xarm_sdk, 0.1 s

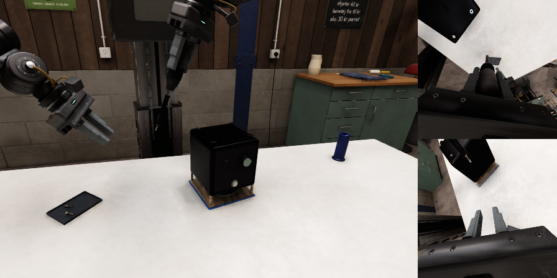R 392 -246 207, 3 66 -75, 86 -40 -31, 24. L 446 -65 380, -5 -35 -93, 56 -79 27, 35. Base. Camera 1010 -241 447, -83 38 -40, 41 91 2
right.set_servo_cartesian([391.5, -246.4, 206.9, -157.9, -35.4, 51.9])
right.set_gripper_position(185)
left.set_servo_cartesian([445.9, -65.2, 379.7, 164.0, 13.8, 31.3])
left.set_gripper_position(273)
base.move(0.0, 0.0, 0.0)

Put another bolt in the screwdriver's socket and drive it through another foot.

right.set_servo_cartesian([385.6, -264.8, 196.1, -149.4, -21.6, 28.0])
left.set_servo_cartesian([478.5, -34.5, 392.5, 171.9, 4.7, 25.0])
left.set_gripper_position(2)
base.move(-0.1, 0.0, 0.0)
